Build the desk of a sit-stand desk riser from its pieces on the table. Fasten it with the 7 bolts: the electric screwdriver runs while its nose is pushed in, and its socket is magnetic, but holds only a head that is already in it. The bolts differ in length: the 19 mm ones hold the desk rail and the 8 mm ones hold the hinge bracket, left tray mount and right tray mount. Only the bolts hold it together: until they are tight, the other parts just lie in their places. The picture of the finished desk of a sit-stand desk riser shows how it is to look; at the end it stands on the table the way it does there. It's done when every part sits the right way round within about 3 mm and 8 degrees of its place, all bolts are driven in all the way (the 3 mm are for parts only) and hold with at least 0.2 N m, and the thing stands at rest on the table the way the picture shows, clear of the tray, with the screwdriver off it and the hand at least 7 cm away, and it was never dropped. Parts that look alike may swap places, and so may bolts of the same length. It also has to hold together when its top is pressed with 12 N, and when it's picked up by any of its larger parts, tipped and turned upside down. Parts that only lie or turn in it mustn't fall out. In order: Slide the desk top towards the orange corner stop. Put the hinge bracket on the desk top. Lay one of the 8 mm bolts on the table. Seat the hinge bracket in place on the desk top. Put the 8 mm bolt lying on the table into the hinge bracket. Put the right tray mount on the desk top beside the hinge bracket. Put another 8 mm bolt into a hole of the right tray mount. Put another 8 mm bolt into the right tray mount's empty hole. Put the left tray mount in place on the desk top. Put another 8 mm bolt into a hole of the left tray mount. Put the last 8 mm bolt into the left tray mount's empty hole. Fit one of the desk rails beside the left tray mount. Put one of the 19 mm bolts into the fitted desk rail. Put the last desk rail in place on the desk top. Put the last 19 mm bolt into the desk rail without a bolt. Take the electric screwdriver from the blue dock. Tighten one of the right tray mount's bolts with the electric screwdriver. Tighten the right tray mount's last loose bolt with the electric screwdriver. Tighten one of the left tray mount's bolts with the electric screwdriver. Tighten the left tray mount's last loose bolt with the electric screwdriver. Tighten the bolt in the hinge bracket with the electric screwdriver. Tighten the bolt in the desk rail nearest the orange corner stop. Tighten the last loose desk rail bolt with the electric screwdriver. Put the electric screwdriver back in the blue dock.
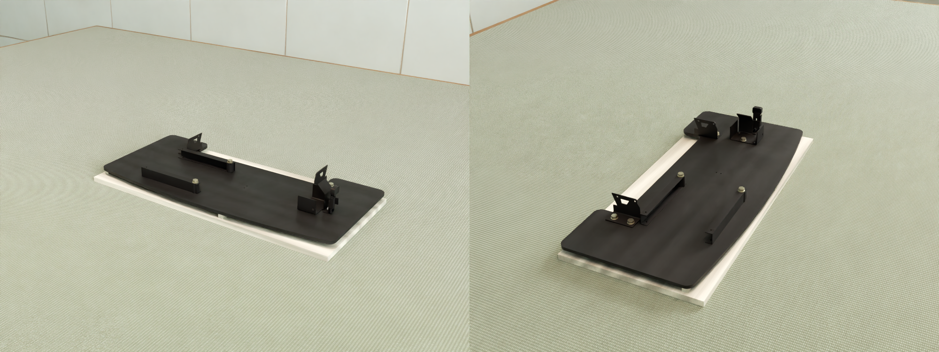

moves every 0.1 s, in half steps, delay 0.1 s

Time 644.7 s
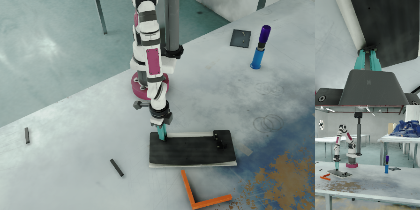C549 R494710388504600499458500409010

hold
hold
hold
hold
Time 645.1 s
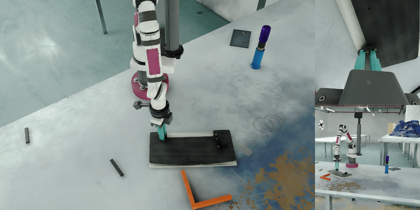C549 R494710388504600499458500409010

hold
hold
R500496500
R500488500
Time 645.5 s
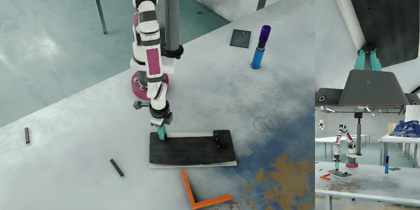C549 R494710388504600499458500409010

R500480500
hold
R500494500
hold
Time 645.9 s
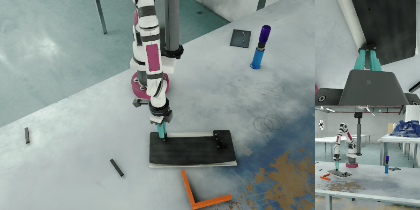C549 R494707389504600499458500409010

hold
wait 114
R498494499
R496480495500502500500
R489470487
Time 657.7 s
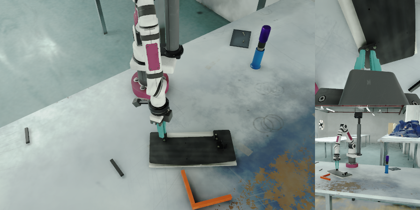C549 R494705388504600499458500409010

R478472474500506500500
R466480463501508498500
R454488451501512498500
R445496444501514498507
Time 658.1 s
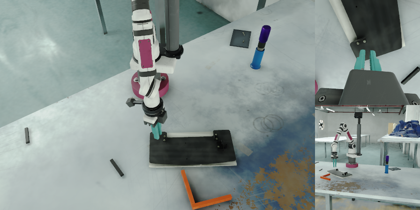C549 R487701381505600499453502412010

R436500443501514498500
R429502446498514499500
R425502451498514499500
R423502454498514499500
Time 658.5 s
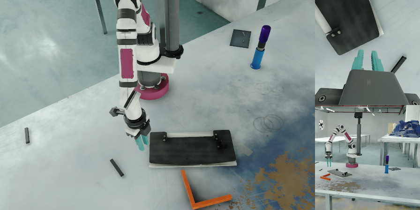C549 R475701371507600499445503416017

R421502460498514499500
R417502467498514499500
R411502471498514499500
R407502473498514499506
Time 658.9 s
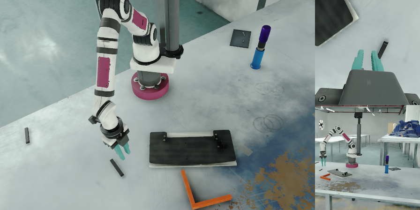C549 R459701363510600498437504422017

R405500477498514499500
R402500482497512498500
R400502490496512500500
R398504498496514500500
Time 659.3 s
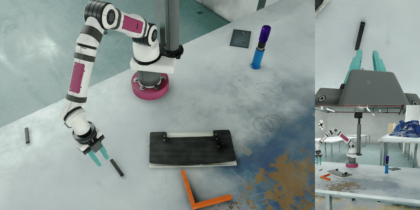C549 R439701359512599496431505428023

R400502503497514498500
R401500509497514498500
R403500514496514500500
R403502521496512500506
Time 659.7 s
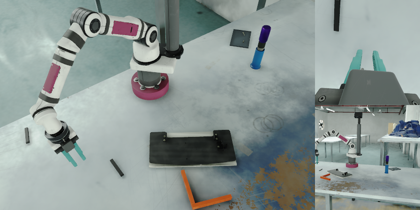C549 R416701360514599491423505436023

R404502528496512500500
R402500535496514500500
R402498539496514500500
R404498545496514500500
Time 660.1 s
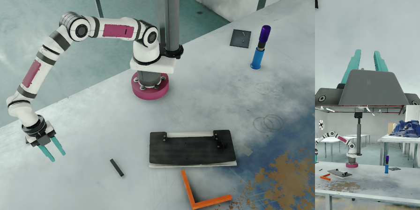C549 R395700367514598487418504444029

R407500551495512502500
R410500557495512502500
R413502561496512500500
R414500567493514501507
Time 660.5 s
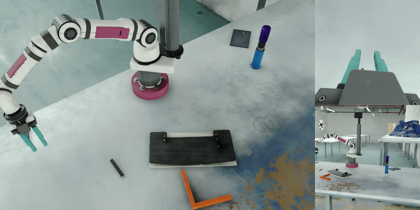C549 R379700377514597482413503450029

R416500572493514501500
R423502571495512502500
R433514566496510503500
R446524555496510503500
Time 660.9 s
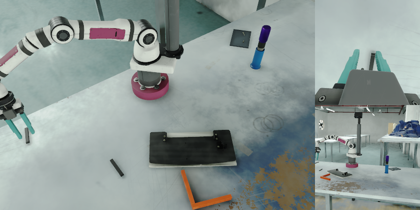C549 R361701393512596476409501458036

R463526537
R479520520499504502500
R491510508499502502500
hold
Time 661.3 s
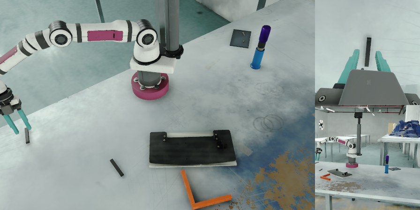C549 R355705398511596474408500462036

hold
hold
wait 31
R500502500
R500504500
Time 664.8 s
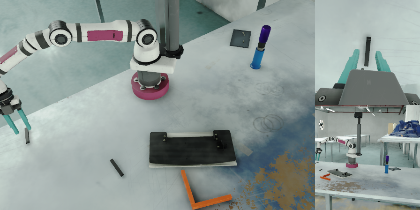C549 R355705398510596474408499462036

R501510498500500500493
R502518497
R501524494
R501526494500500500493
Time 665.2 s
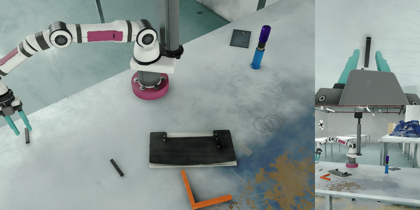C549 R356708398510596474408500462029

R500524496500500500492
R499520497
R499514497
R501510498
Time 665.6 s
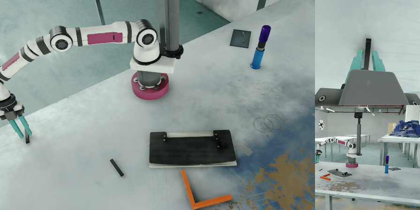C549 R356712397511596474408500462021

hold
hold
R500500500
R500500500500500500493
hold
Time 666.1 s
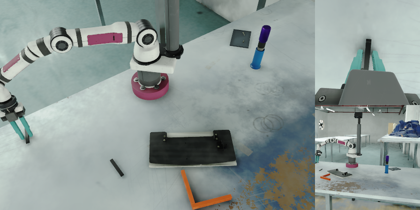C549 R356713397511596474408500462021

hold
R500500500500500500493
R500500500500500500495
R500500500500500500496
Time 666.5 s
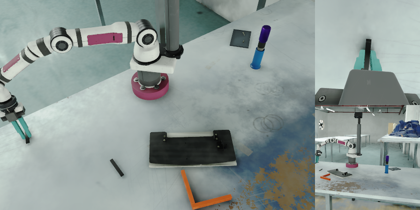C549 R356713397511596474408500462011

hold
R500500500500500500496
R500500500500500500504
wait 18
R500490500
R503478502503500499500
R519466506509500496500
